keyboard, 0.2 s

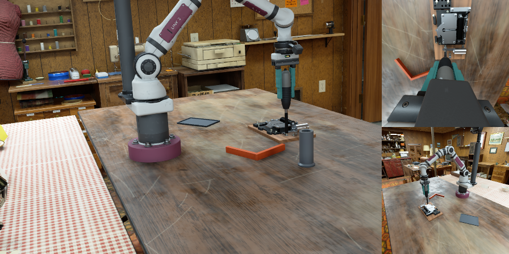R 296 296 1508, 0 100 -1, 98 0 22, 32. Camera 450, -2 25 97, 100 7 0

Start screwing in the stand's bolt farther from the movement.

> f1 x32
